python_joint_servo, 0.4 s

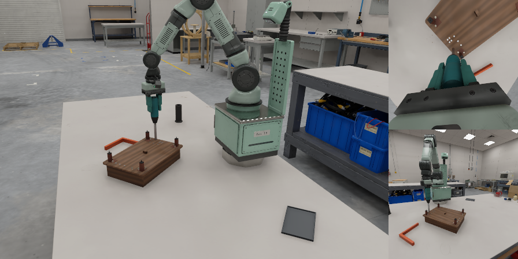R joints 28 26 5 120 -4 35 59, 371 -191 223, 0 0 -100, 98 19 0, 36. Camera 673 1123 659, -33 -87 -37, -94 35 1
arm.servo_j([0.489, 0.449, 0.096, 2.097, -0.075, 0.602, 1.034])
arm.gripper.move(0.036)

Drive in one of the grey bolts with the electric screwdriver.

arm.servo_j([0.333, 0.452, -0.093, 2.102, 0.075, 0.591, 0.896])
arm.gripper.move(0.000)
